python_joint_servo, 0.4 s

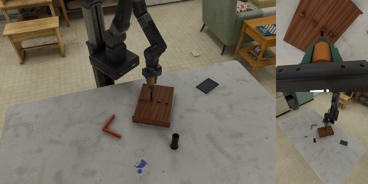R joints 0 34 105 0 41 18, 456 -68 221, 0 0 -100, -32 -95 0, 37. Torso joints 543. Base. Camera 1118 -838 1172, -50 49 -71, 72 69 -3
arm.servo_j([0.006, 0.588, 1.834, 0.000, 0.719, 0.316])
arm.gripper.move(0.037)
torso.move(0.543)
base.move(0.000, 0.000, 0.000)

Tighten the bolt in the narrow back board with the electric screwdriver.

arm.servo_j([0.009, 0.536, 1.828, -0.003, 0.777, 0.316])
arm.gripper.move(0.000)
